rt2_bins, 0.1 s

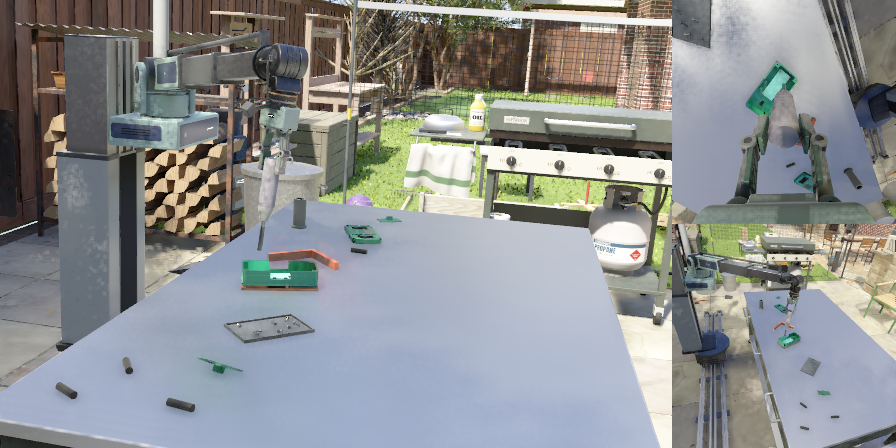R 644 -758 272, -11 -3 -99, -88 47 8, 37. Base. Camera 1152 -2443 555, -20 95 -23, 97 22 5

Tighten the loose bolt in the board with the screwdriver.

0 137 127 128 129 122 128 254 128 128 128
